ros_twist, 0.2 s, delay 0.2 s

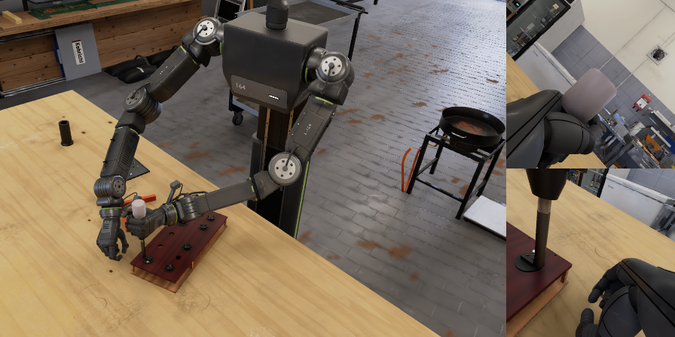R 598 -146 782, -10 36 -93, 97 26 0, 2, tips 14 29 90, 15 51 92, 5 36 62, -9 34 55, -18 33 50. L 614 -124 953, 50 -87 6, -86 -50 -11, 0, tips 29 -53 86, 16 -30 59, 5 -29 59, -8 -25 55, -18 -24 54. Base. Camera 1280 594 1787, -73 -37 -57, -50 86 8

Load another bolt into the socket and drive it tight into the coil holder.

right_twist: {linear: {x: 0.000, y: 0.000, z: 0.000}, angular: {x: 0.00, y: 0.00, z: 0.00}}
right_gripper: {position: 0.002}
right_thumb: {thumb_x: 0.000, thumb_y: 0.000, thumb_z: 0.000}
right_index: {index_x: 0.000, index_y: 0.000, index_z: 0.000}
right_middle: {middle_x: 0.000, middle_y: 0.000, middle_z: 0.000}
right_ring: {ring_x: 0.000, ring_y: 0.000, ring_z: 0.000}
right_little: {little_x: 0.000, little_y: 0.000, little_z: 0.000}
left_twist: {linear: {x: -0.004, y: -0.001, z: -0.012}, angular: {x: 0.00, y: 0.00, z: 0.00}}
left_gripper: {position: 0.000}
left_thumb: {thumb_x: 0.000, thumb_y: 0.000, thumb_z: 0.000}
left_index: {index_x: 0.000, index_y: 0.000, index_z: 0.000}
left_middle: {middle_x: 0.000, middle_y: 0.000, middle_z: 0.000}
left_ring: {ring_x: 0.006, ring_y: 0.000, ring_z: 0.000}
left_little: {little_x: 0.000, little_y: 0.000, little_z: 0.000}
cmd_vel: {linear: {x: 0.000, y: 0.000}, angular: {z: 0.00}}
